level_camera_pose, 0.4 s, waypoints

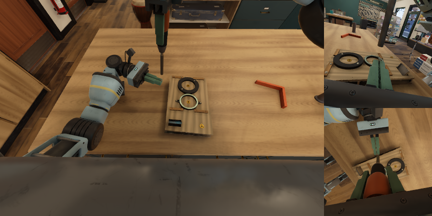R 1 174 347, -2 100 1, 27 0 96, 37. L -13 359 347, 92 8 -37, -37 0 -93, 2. Base. Camera 473, 0 86 51, 100 0 0
R500543337498600501527500596037 L497590337592508463463500407002 B500500500

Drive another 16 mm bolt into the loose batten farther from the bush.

R500544337498600501527500596000 L497590337592509463463500407000
